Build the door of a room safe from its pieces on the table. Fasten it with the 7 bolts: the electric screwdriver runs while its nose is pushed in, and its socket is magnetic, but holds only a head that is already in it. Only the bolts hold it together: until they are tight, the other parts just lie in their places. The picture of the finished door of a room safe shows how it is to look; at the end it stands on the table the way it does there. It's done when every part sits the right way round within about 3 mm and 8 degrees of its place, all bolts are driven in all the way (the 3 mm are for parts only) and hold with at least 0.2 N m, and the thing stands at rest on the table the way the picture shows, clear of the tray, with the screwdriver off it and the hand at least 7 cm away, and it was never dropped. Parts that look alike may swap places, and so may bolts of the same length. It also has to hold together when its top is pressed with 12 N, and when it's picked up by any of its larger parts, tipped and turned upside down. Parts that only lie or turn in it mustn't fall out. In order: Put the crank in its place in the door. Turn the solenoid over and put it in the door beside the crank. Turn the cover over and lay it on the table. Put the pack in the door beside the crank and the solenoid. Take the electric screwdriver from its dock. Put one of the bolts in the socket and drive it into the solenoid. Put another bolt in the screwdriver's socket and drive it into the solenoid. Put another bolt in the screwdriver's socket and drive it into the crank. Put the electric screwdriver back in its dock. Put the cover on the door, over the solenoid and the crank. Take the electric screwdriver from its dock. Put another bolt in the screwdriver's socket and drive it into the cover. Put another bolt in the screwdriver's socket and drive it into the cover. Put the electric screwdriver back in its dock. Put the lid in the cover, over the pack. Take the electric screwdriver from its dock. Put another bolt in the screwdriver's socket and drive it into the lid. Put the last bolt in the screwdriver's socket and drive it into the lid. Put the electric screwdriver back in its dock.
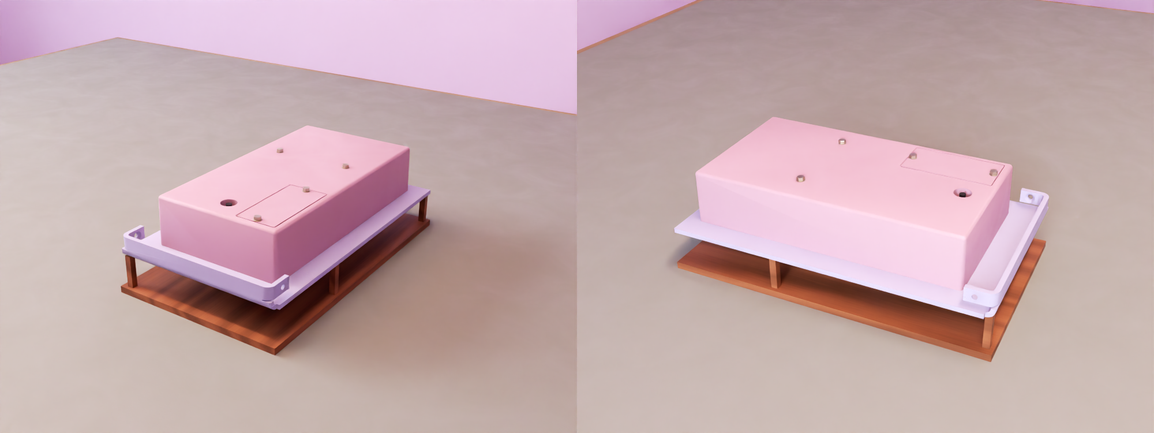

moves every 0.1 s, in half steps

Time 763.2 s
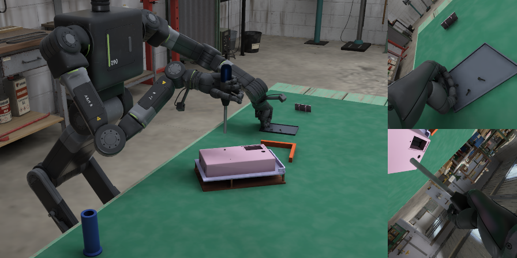C521 R531607593552503415584517552000t516549622i523558624m506552624r490538575l478536573e434636584 L573675710501600504459504409000t517464606i520447608m507456566r490459559l478460553e514607744

L497496500497500494500t500504500i499491500m500501503r500500502l500500502
L497496500493500484500t500501500i498491500m500501505l500500503
L497496500488500476500m499500506l500500503
L499496499485500470500i499499500m499500505r500500502l500500503
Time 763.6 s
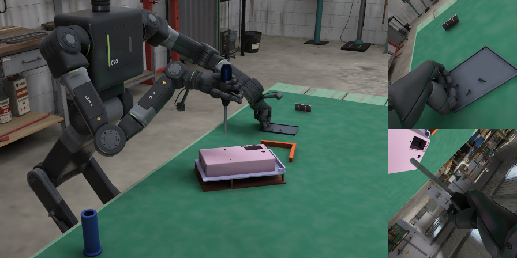C521 R531607593552503415584517552000t516549622i523558624m506552624r490538575l478536573e434636584 L574675710512599499460504409003t517465606i518438608m506456572r490459561l478460556e512607748

L499496499484500469500i500502500m500500502
L499498496484500469500m500500502r500500502
L499498496486500474500r500500502l500500501
L499498499492500483500
